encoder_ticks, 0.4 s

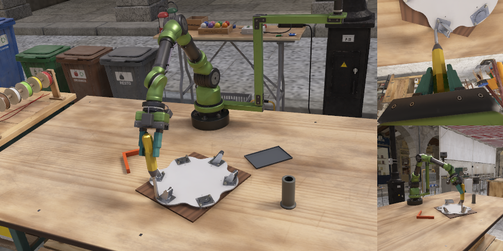R joints 15 30 25 86 -29 38 0, 585 33 193, 56 6 -83, -11 99 0, 34. Camera 1437 589 783, -80 -39 -45, -39 92 -10
2217,2388,2328,3031,1714,2480,2045,34

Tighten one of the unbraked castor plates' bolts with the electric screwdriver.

2222,2389,2330,3032,1716,2477,2042,0
